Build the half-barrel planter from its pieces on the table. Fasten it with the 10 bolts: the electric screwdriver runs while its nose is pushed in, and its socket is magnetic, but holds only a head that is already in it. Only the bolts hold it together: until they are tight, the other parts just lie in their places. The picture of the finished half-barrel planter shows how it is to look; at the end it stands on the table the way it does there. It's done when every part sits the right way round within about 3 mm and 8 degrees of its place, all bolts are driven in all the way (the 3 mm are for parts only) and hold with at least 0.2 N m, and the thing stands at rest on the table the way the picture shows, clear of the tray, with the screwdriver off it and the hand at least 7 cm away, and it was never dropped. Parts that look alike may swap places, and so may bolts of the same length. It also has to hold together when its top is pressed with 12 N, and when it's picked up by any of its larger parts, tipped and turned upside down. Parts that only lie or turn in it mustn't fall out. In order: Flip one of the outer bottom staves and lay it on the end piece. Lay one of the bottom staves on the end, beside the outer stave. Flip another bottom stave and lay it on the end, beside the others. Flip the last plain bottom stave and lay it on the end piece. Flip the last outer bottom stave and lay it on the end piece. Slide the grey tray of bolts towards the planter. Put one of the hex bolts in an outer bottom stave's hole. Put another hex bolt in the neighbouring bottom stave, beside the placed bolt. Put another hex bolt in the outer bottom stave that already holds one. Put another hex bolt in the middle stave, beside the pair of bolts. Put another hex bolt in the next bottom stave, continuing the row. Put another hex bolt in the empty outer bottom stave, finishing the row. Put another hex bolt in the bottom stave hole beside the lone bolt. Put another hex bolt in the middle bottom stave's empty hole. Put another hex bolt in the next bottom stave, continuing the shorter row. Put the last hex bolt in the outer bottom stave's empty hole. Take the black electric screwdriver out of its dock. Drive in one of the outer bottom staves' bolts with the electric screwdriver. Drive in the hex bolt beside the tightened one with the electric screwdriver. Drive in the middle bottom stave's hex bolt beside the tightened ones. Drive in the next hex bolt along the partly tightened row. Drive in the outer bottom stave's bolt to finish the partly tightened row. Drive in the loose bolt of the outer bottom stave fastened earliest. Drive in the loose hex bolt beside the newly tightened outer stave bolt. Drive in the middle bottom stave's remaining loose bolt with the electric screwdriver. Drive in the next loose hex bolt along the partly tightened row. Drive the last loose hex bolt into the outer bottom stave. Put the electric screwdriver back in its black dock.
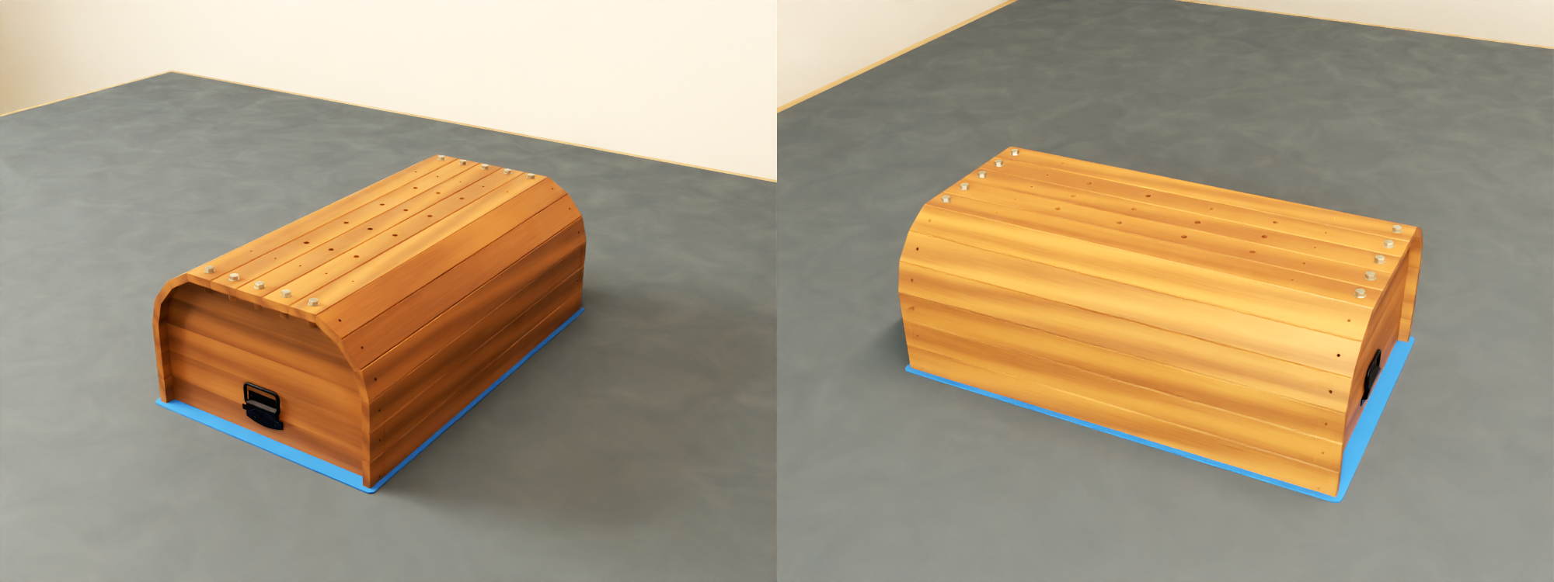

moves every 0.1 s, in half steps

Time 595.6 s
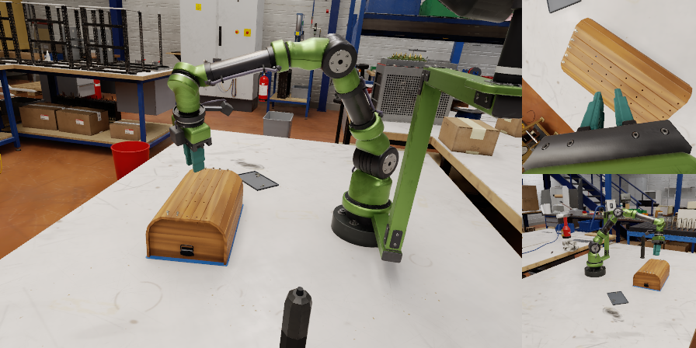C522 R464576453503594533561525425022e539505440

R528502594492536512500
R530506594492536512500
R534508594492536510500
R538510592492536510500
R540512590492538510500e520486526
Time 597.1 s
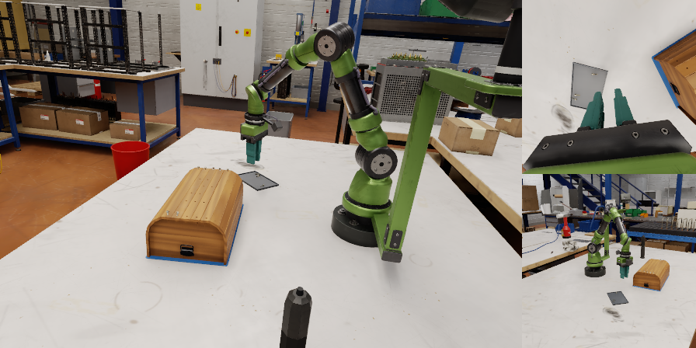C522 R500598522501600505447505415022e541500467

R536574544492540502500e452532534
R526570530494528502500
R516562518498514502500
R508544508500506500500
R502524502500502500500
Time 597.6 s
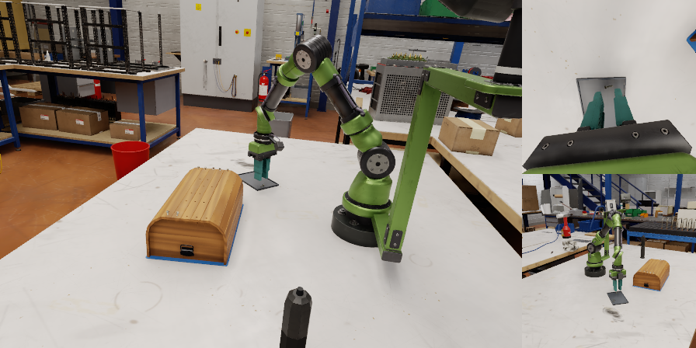C522 R506615530501600500429500429022e531507476

R498510500
R500504500
hold
hold
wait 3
R498502500
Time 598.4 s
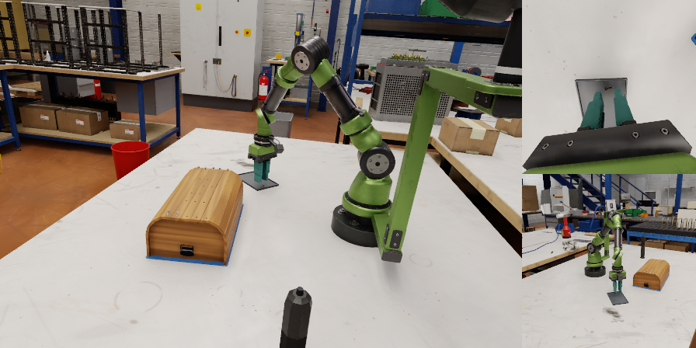C522 R506616530500600500429500429022e530508476

R498506500
R498512500
R498518498
R498520498
R500516500
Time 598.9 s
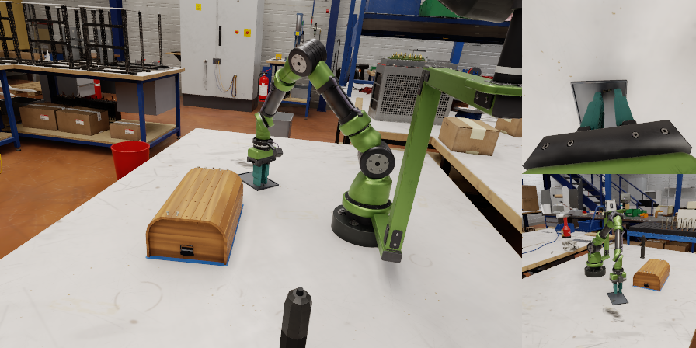C522 R506620529500600500429500429022e529510477

R500510500
hold
hold
R500500500500500500478
hold
hold
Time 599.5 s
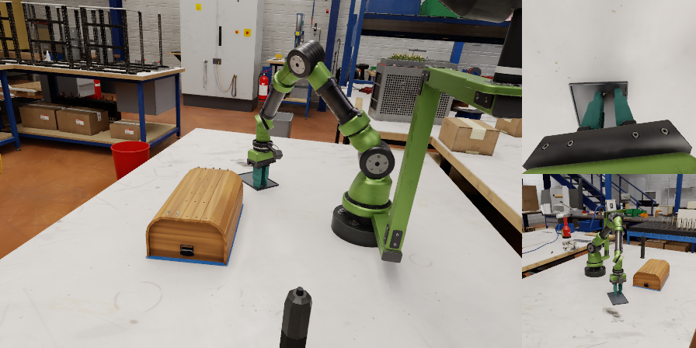C522 R506621529500600500429500429020e528510478

hold
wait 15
R500498500
R500494502
R500490508
R500490514
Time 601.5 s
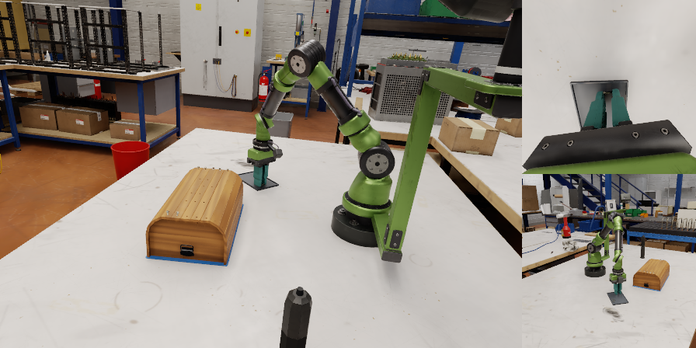C522 R506620530500600500429500429015e528510478

R500494518
R498504518
R498510514
R500510508
R502506502500500500515
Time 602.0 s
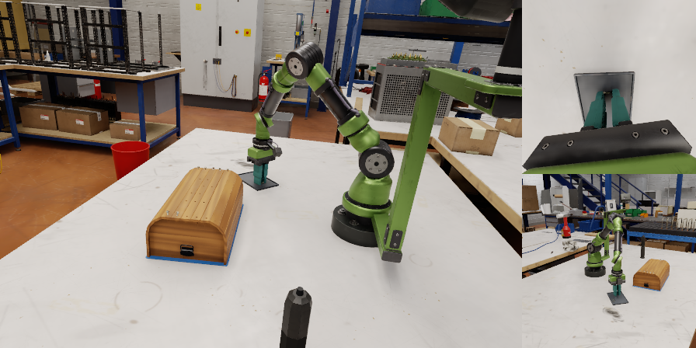C522 R506621534501600500429500429015e527512480

R502502500500500500506
hold
hold
hold
hold
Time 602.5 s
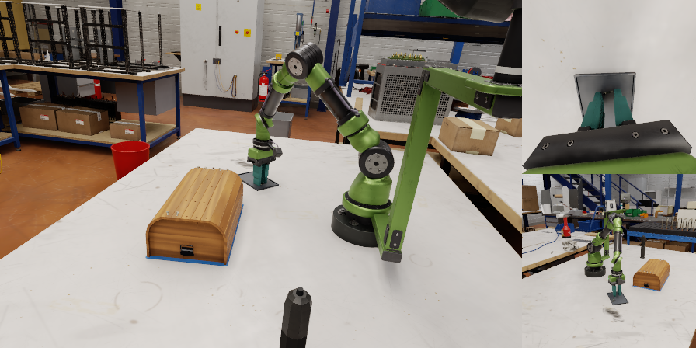C522 R506621534501600500429500429021e527512480

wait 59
R500496500
R500490500500498500500
R498484500496490504500
R498480498492478510492
R500480498490466516500
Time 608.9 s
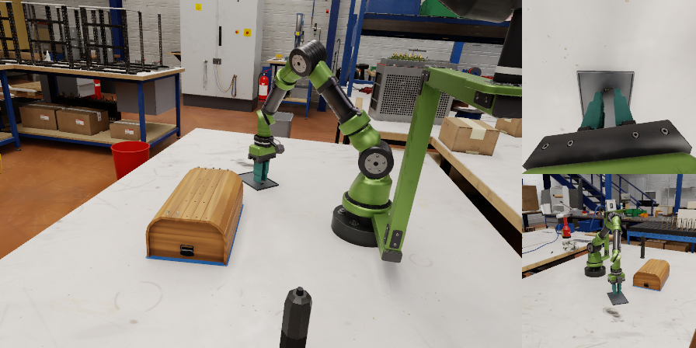C522 R506618534497600497436496423021e531509482

R500482496486454520500
R500484496486446526500
R502486498486442530500e538494544
R504490500488442532500
R504490500490444536500
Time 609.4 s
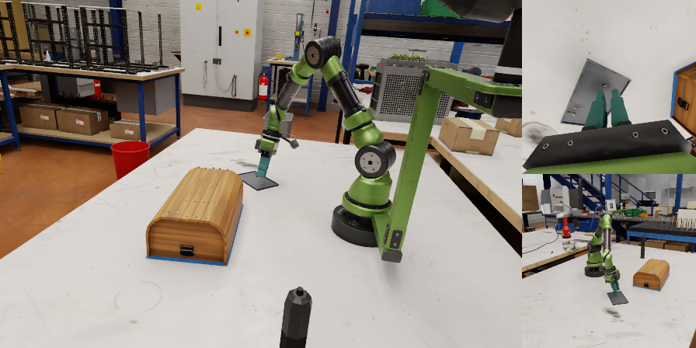C522 R506614533478595478484475405013e542506493

R506490500494446538500
R506490500496446540500
R506492500498448542500
R504492498500450544500
R504494498502452546500
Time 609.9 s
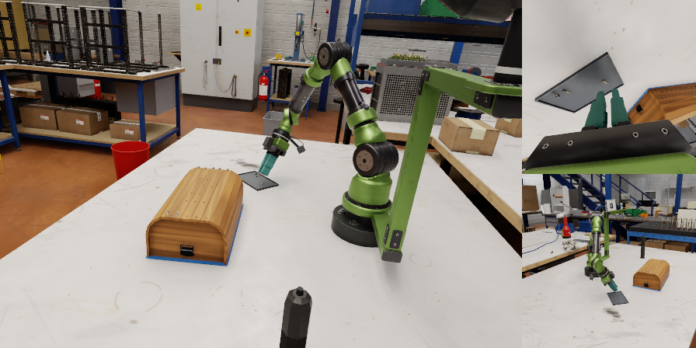C522 R507611533459582459541477412013e552509506

R504498498504454546500
R502504498506464540500e516524536
R500510498504474532500e502522526
R500512498502484520500
R500510500502492510500
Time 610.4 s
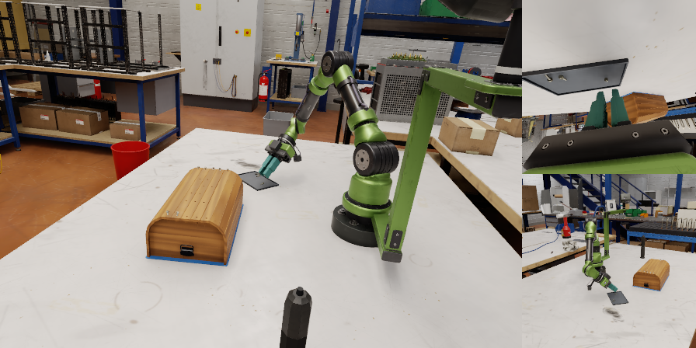C522 R508613533448568448570498428013e556515515

R498506500
R500504500
hold
hold
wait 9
R498504498
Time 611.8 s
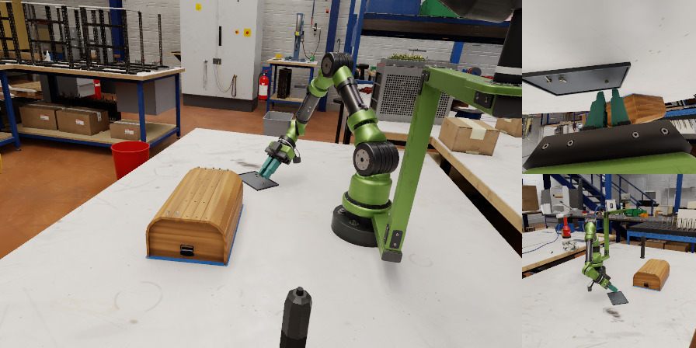C522 R508614533448567448571500429013e556515516

R496512496
R494518494
R496522494
R496518496
R498512498
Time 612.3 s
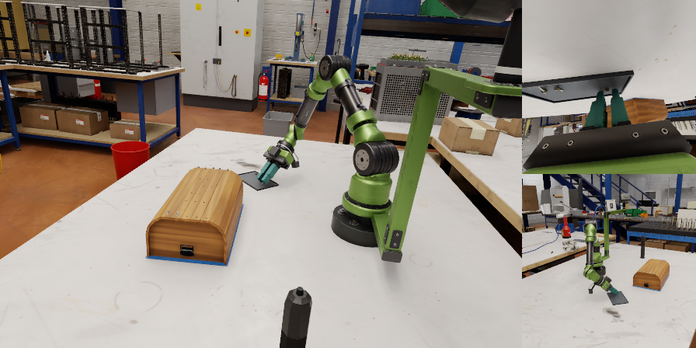C522 R507618531448567448571500429013e555518518

R500506500
hold
R500502500500500500487
hold
hold
hold
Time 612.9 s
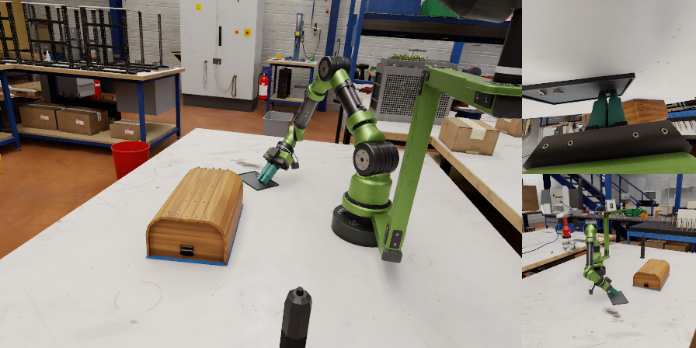C522 R507619531448567447571500429006e555518518

hold
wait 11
R500498500
R502492500
R500480498502498500500
R496462494506498500500e498472470
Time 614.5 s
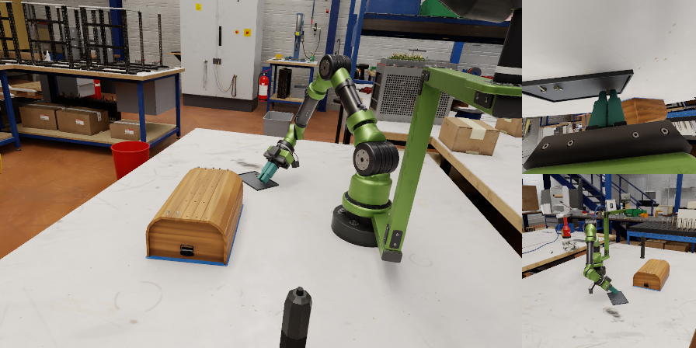C522 R507617531448567448571500430006e555517517

R488444488510496498500
R480430480518494496500
R472426470526492494500
R464428456530492492500
R456436444530490492500
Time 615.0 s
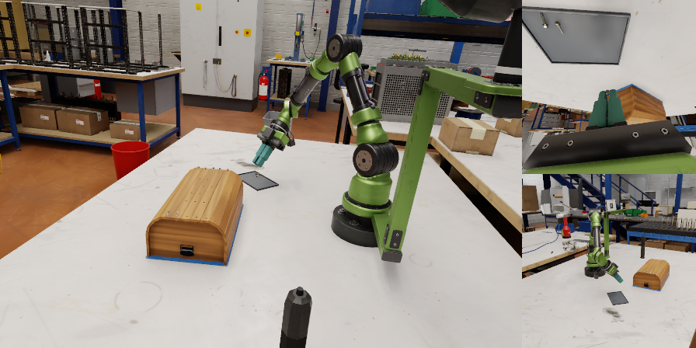C522 R502600526453577458574509434006e556501497

R452446438530490492500
R450452434528490492500
R450458430526490492500
R452464426524490492500
R452468420522492492500
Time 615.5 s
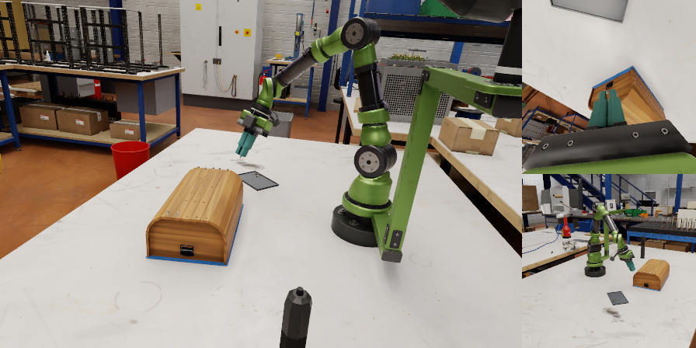C522 R487586506464591478582520447006e560494477

R454472416522492492500
R458474414520492492500
R462478414520492492500
R464482412520492492500
R466484410520492492500
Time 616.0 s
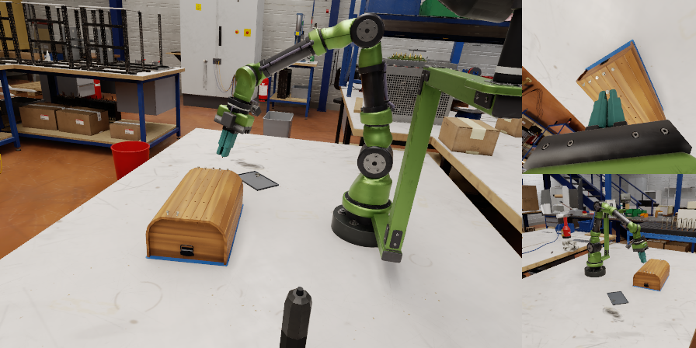C522 R475579482473596495588523458006e561492468

R468486410518492490500
R470488410518492490500
R474492408520492490500
R476492406520490490500
R478494404520490488500
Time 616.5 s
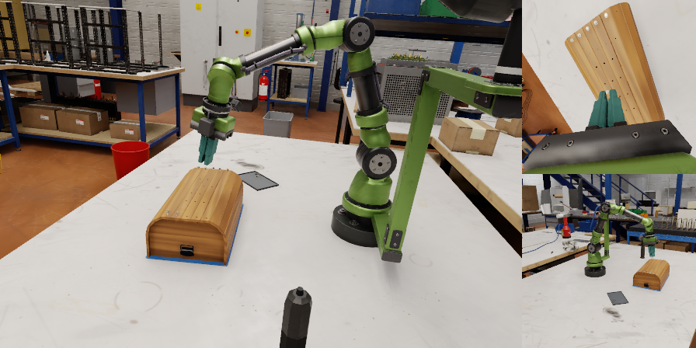C522 R467576456482598512593521470006e551495462

R482498402520490488500
R486502402522490488500
R490506404522490486500
R496514404524488482500
R500524408526488480500
